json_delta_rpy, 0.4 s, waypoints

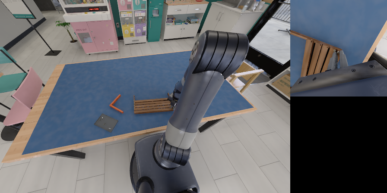R 340 -151 40, 0 0 -100, -84 -54 0, 10. Base. Camera 13 138 687, 59 -12 -80, -20 -98 0

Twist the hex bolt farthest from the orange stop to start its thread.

{"arm": {"position": {"x": -2.0, "y": -2.6, "z": 0.2}, "rotation": {"roll": 0.2, "pitch": 0.2, "yaw": 22.3}}, "base": {"forward": 0.0, "left": -0.2, "turn_left": 0.0}}
